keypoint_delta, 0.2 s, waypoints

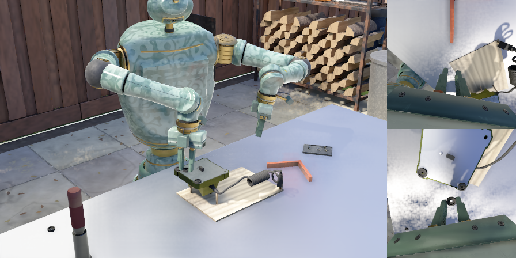R -34 712 1336, -5 99 -12, 94 1 -34, 22. L 226 711 1596, -17 99 1, -10 0 -100, 18. Base. Camera 1623, -1 40 92, 100 2 0

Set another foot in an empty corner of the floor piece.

R542499524526501489487500510 L500500500 B500500500
